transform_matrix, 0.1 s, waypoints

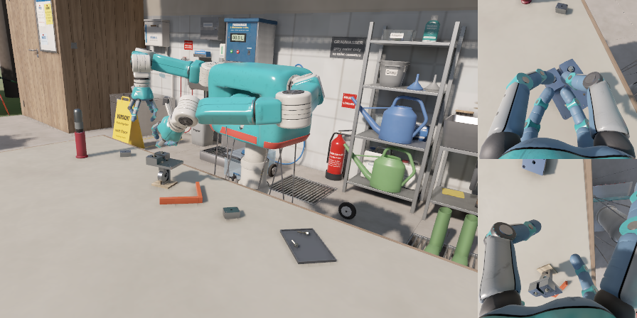R 401 -260 182, -1 1 -100, -64 77 1, 57, tips 0 -35 123, 96 0 109, 0 35 123, -96 0 108. L 489 34 172, -7 -81 -58, -74 -35 57, 17, tips 0 15 123, 15 0 123, 0 -15 123, -15 0 123. Base. Camera 1041 986 470, -66 -69 -31, -73 68 6
right matrix: -0.768 -0.640 -0.007 0.401 -0.640 0.768 0.006 -0.260 0.002 0.009 -1.000 0.182; gripper: 0.057; thumb: 0.000 -0.035 0.123; index: 0.096 0.000 0.109; middle: 0.000 0.035 0.123; ring: -0.096 0.000 0.108
left matrix: 0.671 -0.739 -0.065 0.489 -0.468 -0.354 -0.810 0.034 0.575 0.574 -0.583 0.172; gripper: 0.017; thumb: 0.000 0.015 0.123; index: 0.015 0.000 0.123; middle: 0.000 -0.015 0.123; ring: -0.015 0.000 0.123
base: 0.000 0.000 0.000

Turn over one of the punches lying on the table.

right matrix: -0.707 -0.708 -0.007 0.407 -0.708 0.707 0.005 -0.275 0.001 0.009 -1.000 0.161; index: 0.096 0.000 0.108; ring: -0.095 0.000 0.110
left matrix: 0.664 -0.745 -0.066 0.481 -0.527 -0.403 -0.748 0.058 0.530 0.532 -0.661 0.173
base: 0.000 0.000 -0.001
